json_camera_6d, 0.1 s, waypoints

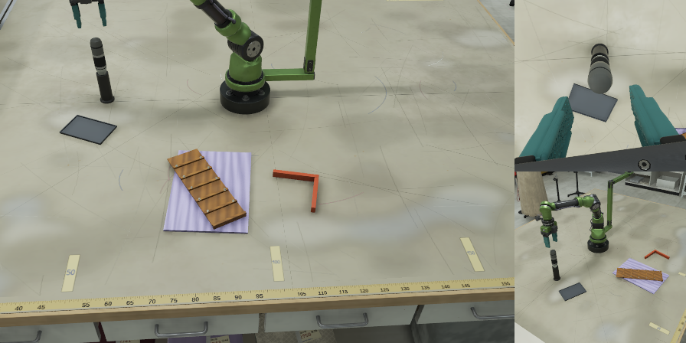R -499 -452 1625, -2 73 68, 98 -13 16, 62. Camera 1079, 2 -73 -68
{"arm": {"position": [-0.499, -0.452, 1.625], "rotation": [-0.207, -0.669, 0.714, 0.978, -0.127, 0.164], "gripper": 0.062}}

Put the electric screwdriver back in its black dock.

{"done": true}
